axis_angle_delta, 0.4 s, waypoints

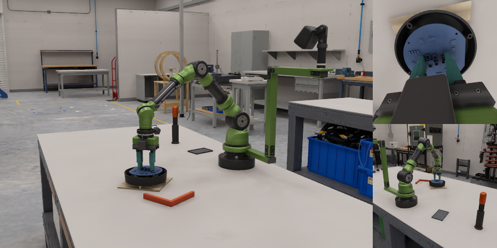R 466 81 70, 1 0 -100, 78 -63 1, 40. Camera 932 1552 513, -39 -90 -17, -92 40 0

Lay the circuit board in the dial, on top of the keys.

position: 0.1 0.1 -1.7; rotation: 0.23 0.97 -0.01 0.3; gripper: 3.4
